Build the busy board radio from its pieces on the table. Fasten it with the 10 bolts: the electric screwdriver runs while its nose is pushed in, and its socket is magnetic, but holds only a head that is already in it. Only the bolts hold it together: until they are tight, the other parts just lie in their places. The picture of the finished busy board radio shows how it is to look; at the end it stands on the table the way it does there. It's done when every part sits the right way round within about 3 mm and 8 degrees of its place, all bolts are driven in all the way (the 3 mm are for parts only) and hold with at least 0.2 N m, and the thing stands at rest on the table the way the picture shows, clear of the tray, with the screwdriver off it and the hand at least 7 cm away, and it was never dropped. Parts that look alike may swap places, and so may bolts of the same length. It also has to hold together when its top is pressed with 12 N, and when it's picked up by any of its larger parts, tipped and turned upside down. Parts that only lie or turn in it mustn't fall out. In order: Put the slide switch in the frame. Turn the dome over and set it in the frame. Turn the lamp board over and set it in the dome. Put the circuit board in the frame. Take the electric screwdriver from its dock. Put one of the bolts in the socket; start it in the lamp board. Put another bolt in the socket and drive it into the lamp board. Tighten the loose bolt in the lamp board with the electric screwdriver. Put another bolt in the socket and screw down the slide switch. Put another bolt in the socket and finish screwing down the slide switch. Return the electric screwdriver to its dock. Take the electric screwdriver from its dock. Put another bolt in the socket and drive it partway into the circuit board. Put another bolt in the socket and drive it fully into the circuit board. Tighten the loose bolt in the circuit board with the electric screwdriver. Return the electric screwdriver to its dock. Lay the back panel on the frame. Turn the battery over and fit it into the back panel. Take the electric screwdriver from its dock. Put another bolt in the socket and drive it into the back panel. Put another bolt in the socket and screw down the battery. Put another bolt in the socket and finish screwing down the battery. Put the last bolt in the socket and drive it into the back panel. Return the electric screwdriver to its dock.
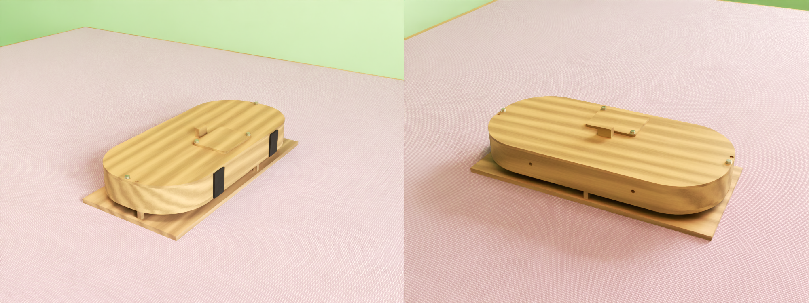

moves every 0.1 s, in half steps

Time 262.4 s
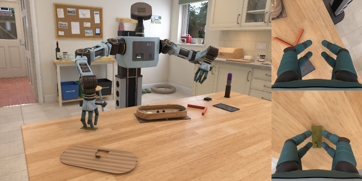C514 R445608503500600500479500402024t519480631i519520631m481520631r481480631e421530572 L616572622465594499499500600024t518520631i519480631m481480631r481520631e626537696

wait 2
R499502503
R498504501
R500506500
R500506500
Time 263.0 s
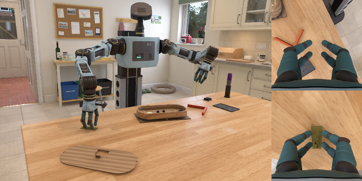C514 R445609503500600500479500402024t519480631i519520631m481520631r481480631e422530572 L616572622465594499499500600024t518520631i519480631m481480631r481520631e626537696

R500506500
R499506503
R501506502
R501506502
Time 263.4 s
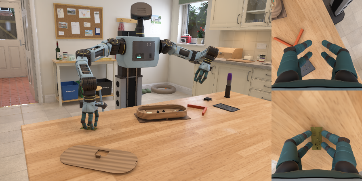C514 R446610503500600500479500402024t519480631i519520631m481520631r481480631e422531572 L616572622465594499499500600024t518520631i519480631m481480631r481520631e626537696

R501506502
R500506504
hold
R497504504
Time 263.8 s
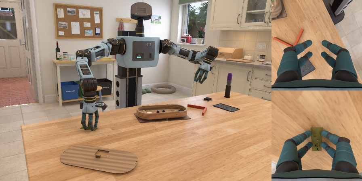C514 R446611503501600500479500402024t519480631i519520631m481520631r481480631e423531572 L616572622465594499499500600024t518520631i519480631m481480631r481520631e626537696

R499498503
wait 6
R499500503
R499502503t500503500i500497500m500497500r500503500
Rt500505500i500495500m500496500r500505500
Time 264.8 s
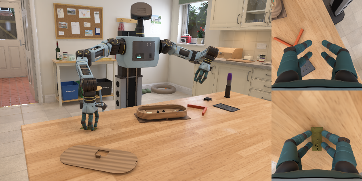C514 R446611503500600500479500402024t519480631i519520631m481520631r481480631e422531572 L616572622465594499499500600024t518520631i519480631m481480631r481520631e626537696

Rm500495500
Rt500505500i500495500m500495500r500505500
Rt500505500i500495500m500495500r500505500
Rt500505500i500495500m500495500r500505500
Rt500501500i500500499m500501500r500505500
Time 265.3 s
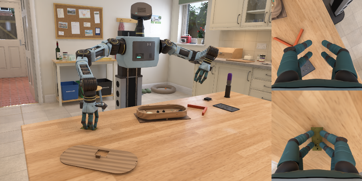C514 R446611503500600500479500402014t519486631i519516631m481516631r481486632e422531572 L616572622465594499499500600024t518520631i519480631m481480631r481520631e626537696

Rt500503499i500496499m500496499r500503499
Rt500504498i500493497m500493497r500506497
hold
hold
Rr500506498
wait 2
R498500501
R498494501
R498486501
R499474503
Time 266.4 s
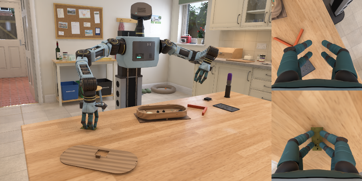C514 R445611503500600500479500402013t519486631i519515631m481515631r481486631e422531572 L616572622465594499499500600024t518520631i519480631m481480631r481520631e626537696

R499466503
R498458501
R500452500
R500452500
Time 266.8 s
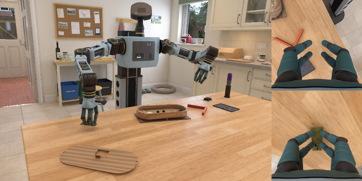C514 R445605503500600500479500402013t519486631i519515631m481515631r481486631e420529572 L616572622465594499499500600024t518520631i519480631m481480631r481520631e626537696

R499456503
R500466504
R502476503
hold
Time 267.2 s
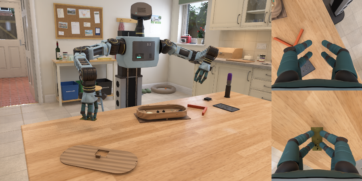C514 R445598503500600500479500402013t519486631i519515631m481515631r481486631e419527573 L616572622465594499499500600024t518520631i519480631m481480631r481520631e626537696

R501494502
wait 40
R501498502
R504496503499498498500
R508494502499494498500
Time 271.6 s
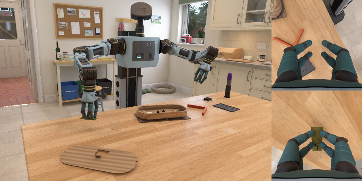C514 R446597503501600500479500402013t519486631i519515631m481515631r481486631e419527573 L616572622465594499499500600024t518520631i519480631m481480631r481520631e626537696

R513492502500490500500
R519490501500486500500
R522488499500484500500
R529484498500480500500
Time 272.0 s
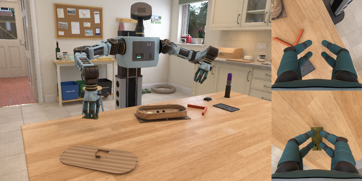C514 R448596503501600500486500401013t519486631i519515631m481515631r481486631e420527572 L616572622465594499499500600024t518520631i519480631m481480631r481520631e626537696

R533482498500478500500
R537480497498474501500
R539478496498472501500
R540478498500472500500
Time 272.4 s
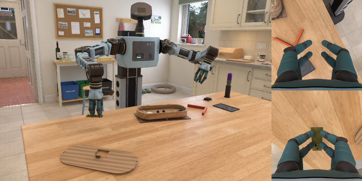C514 R453593502501600500498500400013t519486631i519515631m481515631r481486631e422527571 L616572622465594499499500600024t518520631i519480631m481480631r481520631e626537696

R539480501499474498500
R534482504500476500500
R529482502500480500500
R523484501500482500500
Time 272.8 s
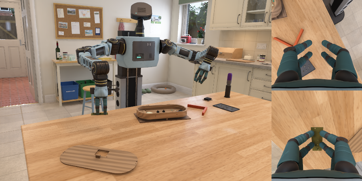C514 R460590502501600500514500401013t519486631i519515631m481515631r481486631e424527569 L616572622465594499499500600024t518520631i519480631m481480631r481520631e626537696

R518488499499486498500
R512492500
R507494501500494500500
hold
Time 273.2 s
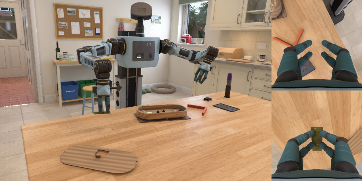C514 R463588502501600500522500402013t519486631i519515631m481515631r481486631e426527568 L616572622465594499499500600024t518520631i519480631m481480631r481520631e626537696

hold
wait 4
R499498503 L499498503
R499492503 L499490503
R497480504 L499478503e505488497
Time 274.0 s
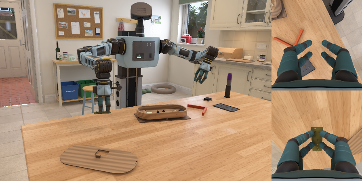C514 R463588502501600500523500403013t519486631i519515631m481515631r481486631e426527568 L616571622465594499499500600024t518520631i519480631m481480631r481520631e626537696

R497458504 L499456503
R497438504e497478499 L500434504e510466490
R499416503 L502420503e512458489
R500402500 L502418503e513452486
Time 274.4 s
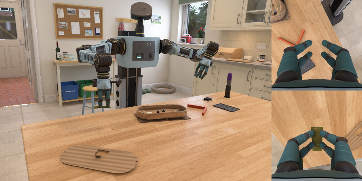C514 R463578502501600500523499403013t519486631i519515631m481515631r481486631e425523568 L616562622466594499499500600024t518520631i519480631m481480631r481520631e628532695

R501394502 L501434502
R503392501 L499452503e506474490
R505400502 L498474501
R505410502 L499486503
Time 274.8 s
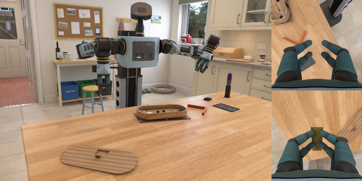C514 R463560502501600500523499403013t519486631i519515631m481515631r481486631e426519567 L616552622466594499499500600024t518520631i519480631m481480631r481520631e629527694

R504432503
R501452502 L499498503
R497474504
hold
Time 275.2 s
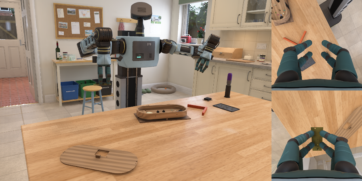C514 R464551502501600500523500403013t519486631i519515631m481515631r481486631e428516566 L616552622465594499499500600024t518520631i519480631m481480631r481520631e629526694

hold
hold
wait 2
B500501500
B500506500
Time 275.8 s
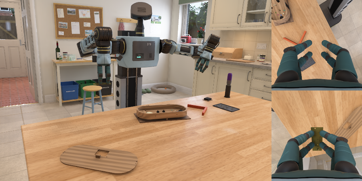C514 R464551502501600500523500403013t519486631i519515631m481515631r481486631e428516566 L616552622465594499499500600024t518520631i519480631m481480631r481520631e629526694

B500515500
B500526500
B500536501
B499545501
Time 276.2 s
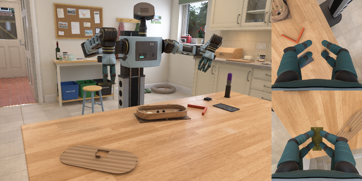C514 R471551506501600500523500403013t519486631i519515631m481515631r481486631e436516571 L624552627466594499499500600024t518520631i519480631m481480631r481520631e637526699

B499553501
B500560501
B500565501
B499569501
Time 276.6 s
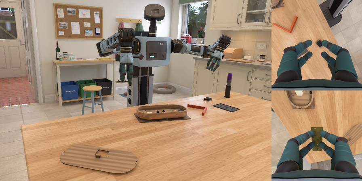C514 R493551519501600500523500403013t519486631i519515631m481515631r481486631e457516583 L645552640465594499499500600024t518520631i519480631m481480631r481520631e658526712

B499571502
B500571502
B500569502
B499566501
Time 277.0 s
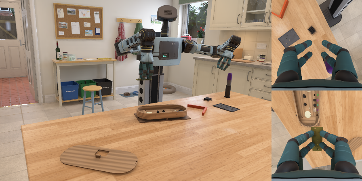C514 R519550534501600500523500403013t519486631i519515631m481515631r481486631e482516598 L670552656465594499498500600024t518520631i519480631m481480631r481520631e682526727

B499561501
B500554501
R496500500 B500547501
B500538501
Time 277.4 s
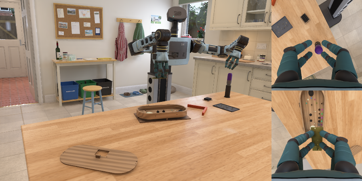C514 R539550546500600500524500403013t519486631i519515631m481515631r481486631e502516610 L690552668465594499498501600024t518520631i519480631m481480631r481520631e702526740

B500529500
B500518500
B500508500
hold
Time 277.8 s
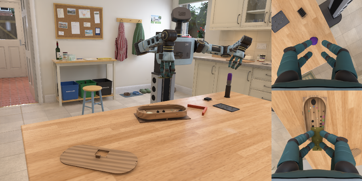C514 R547550551500600500524500403013t519486631i519515631m481515631r481486631e510516614 L698552673465594499498501600024t518520631i519480631m481480631r481520631e709527744

hold
hold
hold
hold
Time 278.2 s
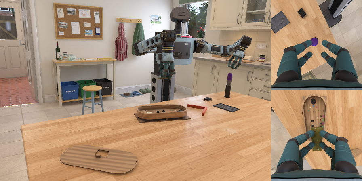C514 R546551550501600500524500403013t519486631i519515631m481515631r481486631e510516614 L697552672465594499498500600024t518520631i519480631m481480631r481520631e709526744

hold
hold
hold
hold
